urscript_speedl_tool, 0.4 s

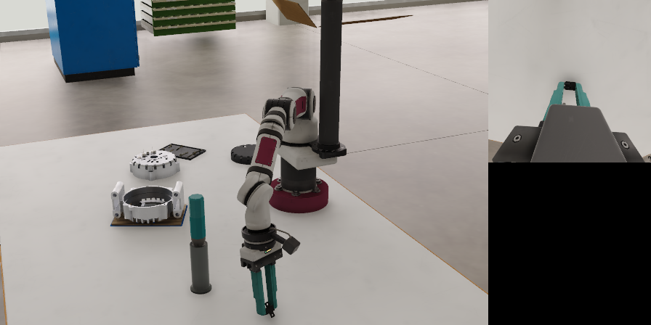R 28 773 1174, 8 99 -8, 73 0 68, 22. Camera 1561, -1 36 93, 100 2 0

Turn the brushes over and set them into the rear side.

speedl(in_tool([-0.003, -0.003, -0.030, 0.00, 0.00, 0.00]), a=5)
rq_move(216)
